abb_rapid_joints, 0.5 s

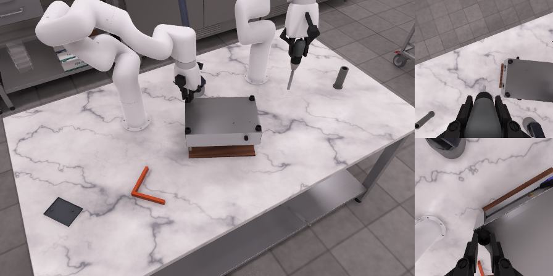R joints 62 -47 -9 160 -7 67 -62, 209 -136 195, 0 -1 -100, 85 52 -1, 19. L joints 10 -28 8 116 4 75 -4, 429 188 427, 27 -10 -96, -36 -93 -1, 36. Camera 1110 -552 1049, -58 33 -75, 49 87 0
T_ROB_R: MoveAbsJ [62.1,-46.7,-8.7,159.7,-6.5,67.3,-62.4], vmax, fine, tool0;
T_ROB_R: g_MoveTo 19.2;
T_ROB_L: MoveAbsJ [10.2,-28.0,7.8,115.7,4.3,75.0,-3.9], vmax, fine, tool0;
T_ROB_L: g_MoveTo 36.1;

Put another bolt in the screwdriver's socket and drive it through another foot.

T_ROB_R: MoveAbsJ [64.0,-46.8,-10.3,159.7,-7.9,67.3,-69.2], vmax, fine, tool0;
T_ROB_R: g_MoveTo 0.0;
T_ROB_L: MoveAbsJ [10.2,-27.9,7.8,115.5,4.3,75.1,-3.9], vmax, fine, tool0;
T_ROB_L: g_MoveTo 26.2;
